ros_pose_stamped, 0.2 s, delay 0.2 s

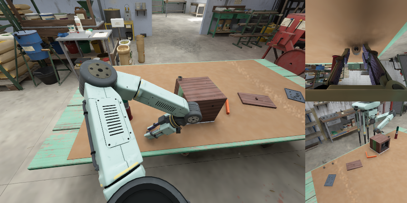R 569 -31 29, 15 69 -71, -98 21 0, 36. Base. Head -6 43. Camera 238 -9 555, 73 -8 -68, -11 -99 0
pose: {position: {x: 0.5692, y: -0.0308, z: 0.0285}, orientation: {x: -0.579, y: 0.719, z: 0.242, w: 0.298}}
gripper: {position: 0.0359}
base: {forward: 0.0000, left: 0.0000, turn_left: 0.000}
head: {pan: -0.106, tilt: 0.749}

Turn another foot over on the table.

pose: {position: {x: 0.5692, y: -0.0308, z: 0.0276}, orientation: {x: -0.580, y: 0.719, z: 0.241, w: 0.298}}
gripper: {position: 0.0000}
